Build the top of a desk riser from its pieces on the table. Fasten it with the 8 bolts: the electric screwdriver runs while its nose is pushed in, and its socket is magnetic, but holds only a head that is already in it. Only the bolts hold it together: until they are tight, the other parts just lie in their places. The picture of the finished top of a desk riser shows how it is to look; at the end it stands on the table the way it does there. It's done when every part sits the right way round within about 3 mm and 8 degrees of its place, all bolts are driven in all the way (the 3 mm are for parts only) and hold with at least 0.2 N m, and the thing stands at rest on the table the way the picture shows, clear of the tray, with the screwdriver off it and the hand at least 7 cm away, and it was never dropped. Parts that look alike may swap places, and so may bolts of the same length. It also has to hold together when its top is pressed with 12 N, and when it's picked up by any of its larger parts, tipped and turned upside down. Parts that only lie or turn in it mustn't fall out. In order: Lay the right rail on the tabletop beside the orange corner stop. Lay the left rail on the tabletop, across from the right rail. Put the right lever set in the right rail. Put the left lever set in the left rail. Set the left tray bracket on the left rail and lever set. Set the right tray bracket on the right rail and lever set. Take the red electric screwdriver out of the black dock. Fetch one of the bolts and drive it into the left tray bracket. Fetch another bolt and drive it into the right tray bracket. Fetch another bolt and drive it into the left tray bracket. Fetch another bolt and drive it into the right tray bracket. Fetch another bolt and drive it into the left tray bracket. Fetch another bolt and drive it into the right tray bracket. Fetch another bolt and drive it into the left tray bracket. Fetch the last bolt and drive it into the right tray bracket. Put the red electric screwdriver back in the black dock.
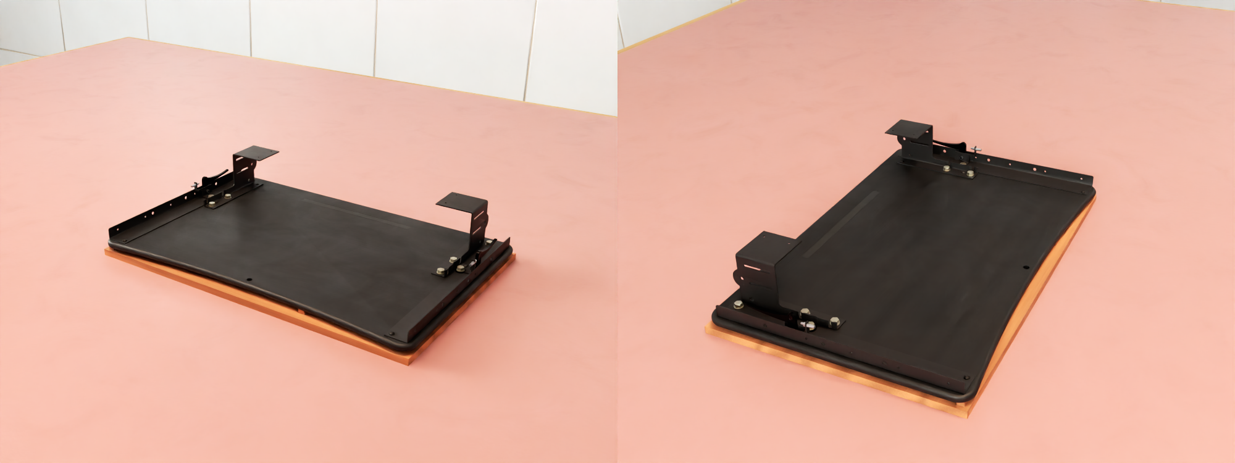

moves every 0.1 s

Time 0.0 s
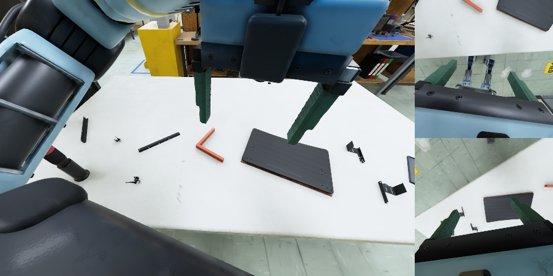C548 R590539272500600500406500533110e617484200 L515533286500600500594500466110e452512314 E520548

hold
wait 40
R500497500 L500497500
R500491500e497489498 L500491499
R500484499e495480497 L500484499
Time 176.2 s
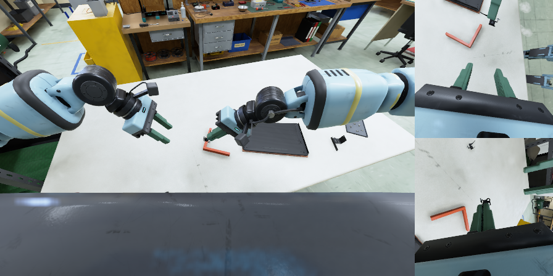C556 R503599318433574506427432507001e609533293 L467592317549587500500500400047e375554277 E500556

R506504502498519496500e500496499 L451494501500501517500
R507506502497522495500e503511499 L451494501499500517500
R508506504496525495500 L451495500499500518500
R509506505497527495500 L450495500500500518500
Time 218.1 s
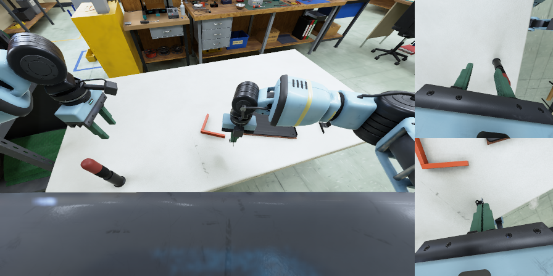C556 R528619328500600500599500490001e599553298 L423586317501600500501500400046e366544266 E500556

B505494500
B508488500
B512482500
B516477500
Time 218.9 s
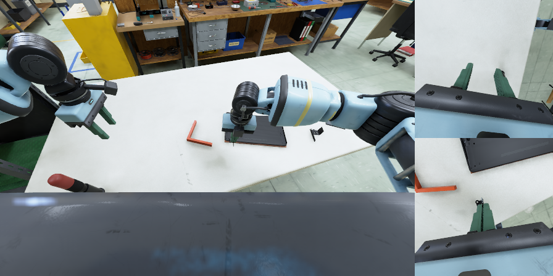C556 R528619328500600500599500490001e599553299 L424587317501600500501500400046e367544266 E500556

B525465500
B525464500
B525465501
B524467501
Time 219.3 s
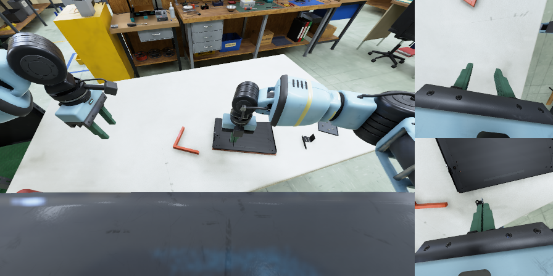C556 R528619328499600500599501490001e599553298 L423586317501600500501500400046e366544266 E500556

B522469500
B520472500
B517475500
B514480500
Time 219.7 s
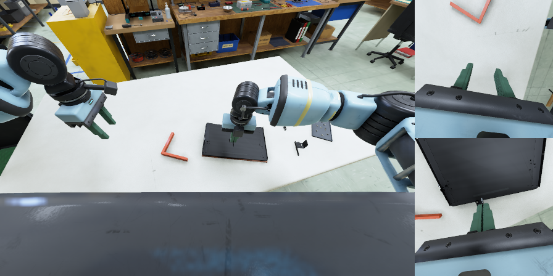C556 R528619328499600500599501490001e597553297 L423586317501600500501500400046e365544265 E500556

B511485500
B507490500
B503495500
hold
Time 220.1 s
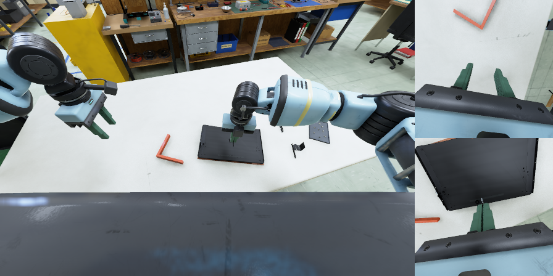C556 R528619328499600500599501490001e598553298 L423586317501600500501500400046e366544265 E500556

hold
hold
hold
hold
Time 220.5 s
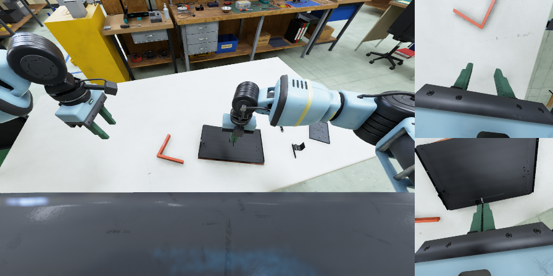C556 R528619328499600500599500490001e599553298 L423586317501600500501500400046e366544266 E500556

hold
hold
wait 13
R502501500
R506503499
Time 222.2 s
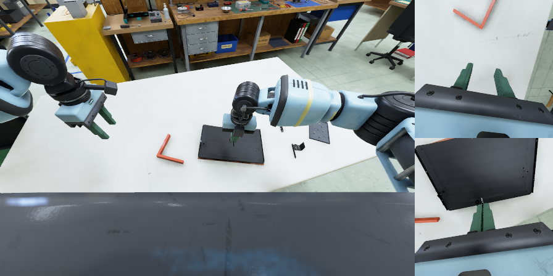C556 R529619328500600500599500490001e599553298 L423586317501600500501500400046e366544266 E500556

R513507499
R521511499
R530515499
R537518499
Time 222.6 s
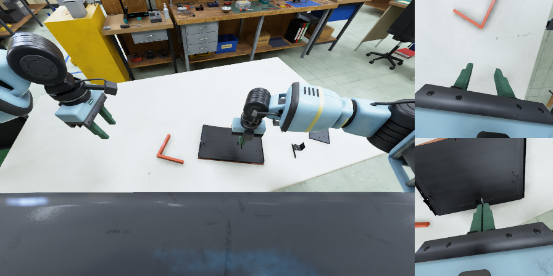C556 R539625328500600500599500490001e606555294 L423586317501600500501500400046e366544266 E500556

R541520499
R543521499
R541520498
R536517499
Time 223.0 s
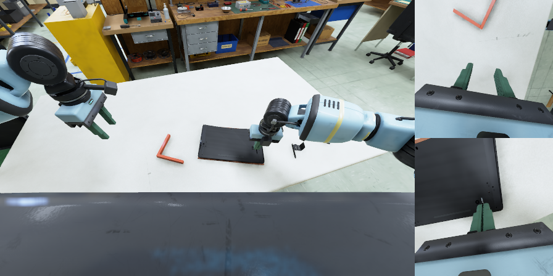C556 R556633327499600500599501490001e618558285 L423586317501600500501500400046e366544266 E500556

R528513499e515499487
R519508499500501500500
R511504499
hold
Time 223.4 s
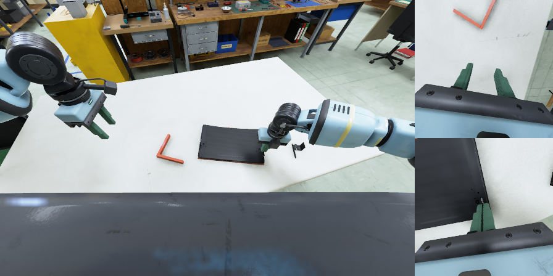C556 R565637327499600500599501489001e622557281 L423586317501600500501500400046e366544266 E500556

hold
hold
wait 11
R501500502
R501501505
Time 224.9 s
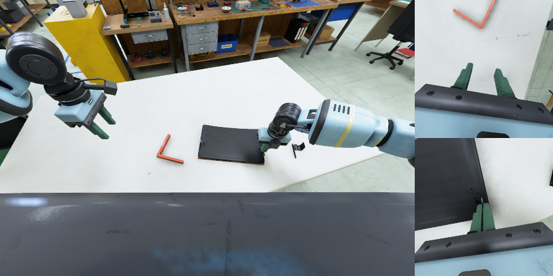C556 R565637327499600500599501489001e622557281 L423586317501600500501500400046e366544266 E500556

R501504507
R501506507500499501500
R501506505
R501506503
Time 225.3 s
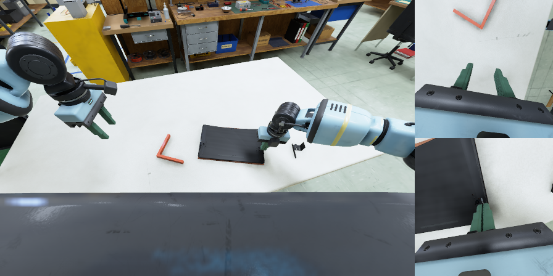C556 R565638330498600500599501490001e621558282 L423586317501600500501500400046e366544266 E500556

R501505501
R501504500
R501503500
R501502500
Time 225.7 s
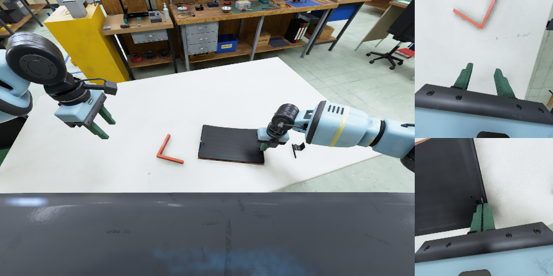C556 R566641330498600500599501490001e621559282 L423586317501600500501500400046e366544266 E500556

hold
hold
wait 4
R500500500500500500508
R501500500
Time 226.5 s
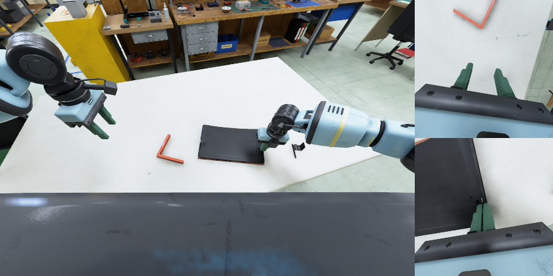C556 R566641330499600500599501490002e621559282 L423586317501600500501500400046e366544266 E500556

hold
R500501500
R500502499500500500508
hold
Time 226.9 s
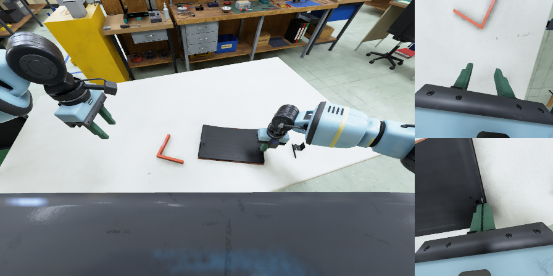C556 R566641330498600500599501490002e621559281 L423586317501600500501500400046e366544266 E500556

R500501500
R500501500
R500501500
R500501501
hold
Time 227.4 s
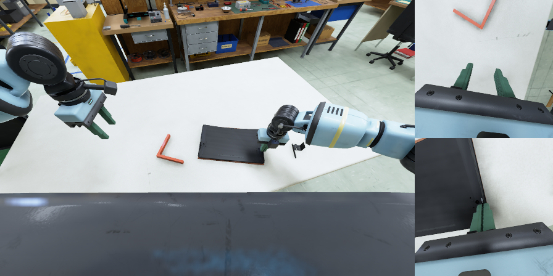C556 R566642330498600500599502490002e621560282 L423586317501600500501500400046e366544266 E500556

hold
R500500500
hold
R501501500
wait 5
R500500501
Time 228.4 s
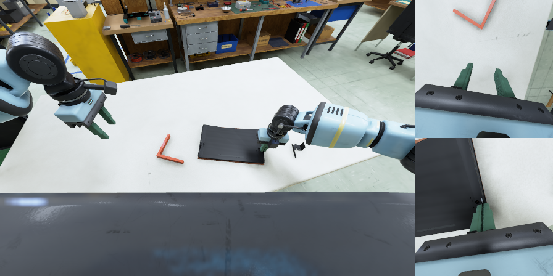C556 R566642330498600500599502490002e621560281 L423586317501600500501500400046e366544266 E500556

hold
R500500501500500500514
R500499500501500500504
hold
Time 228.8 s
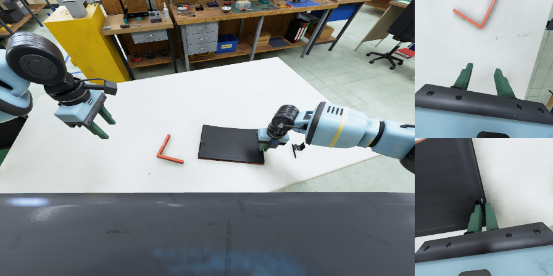C556 R566642330498600500599502490009e621560281 L423586317501600500501500400046e366544266 E500556

hold
R500500500500500500505
hold
R500500500500500500505
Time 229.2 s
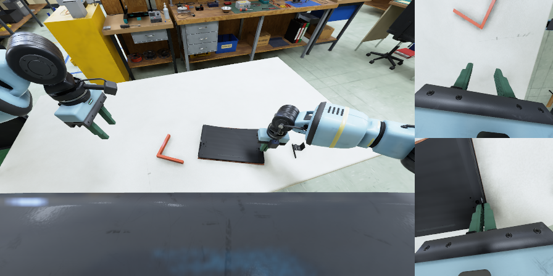C556 R566642330498600500599502490004e621560281 L423586317501600500501500400046e366544266 E500556

hold
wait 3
R500499500
R500497500500500500505
R500495500
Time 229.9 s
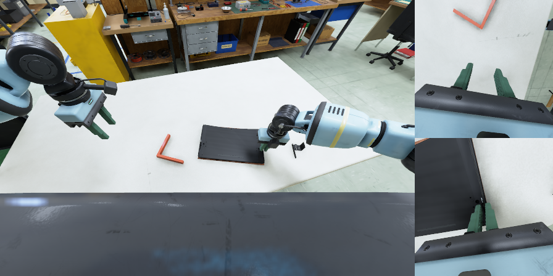C556 R566641330498600500599502490010e621559281 L423586317501600500501500400046e366544266 E500556

R500493500500500500508
R499488500
R499483499500500500514
R500479499
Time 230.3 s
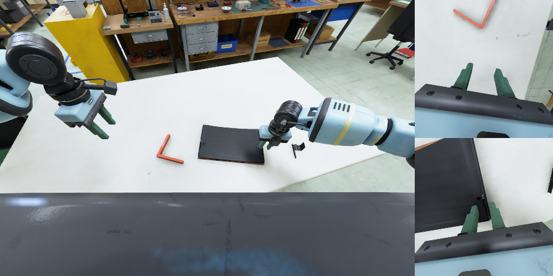C556 R566636330498600501599502490031e622557281 L423586317501600500501500400046e366544266 E500556

R500477500500500500512
R500478501
R500481501499500500504
R500486501e500491501
